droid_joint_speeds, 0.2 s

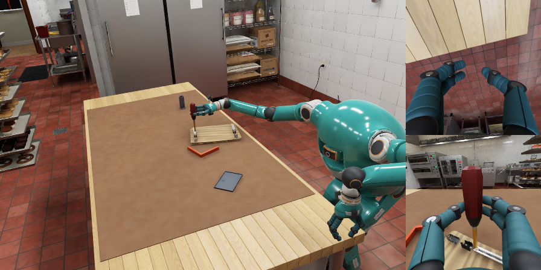R joints 32 69 37 57 127 -49 18, 601 -694 922, 99 17 -2, 17 -99 0, 24, tips 0 -21 146, 12 21 146, -12 20 147. L joints 63 115 -31 120 -72 79 -163, 411 399 831, 0 0 -100, -96 27 0, 29, tips 0 24 145, 12 -22 146, -12 -23 146. Torso joints 310. Base. Camera 1092 1041 1669, -26 -85 -45, -94 33 -7

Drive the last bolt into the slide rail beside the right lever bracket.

[-0.04, 0.09, 0.01, 0.08, -0.02, 0.05, 0.15, 0.93, 0.000, 0.000, 0.000, 0.000, 0.000, 0.000, 0.000, 0.000, 0.000, 0.00, 0.01, 0.00, 0.00, 0.00, -0.01, -0.01, 0.77, 0.000, 0.000, 0.000, 0.000, 0.000, 0.000, 0.000, 0.000, 0.000, 0.000, 0.000, 0.000, 0.00]
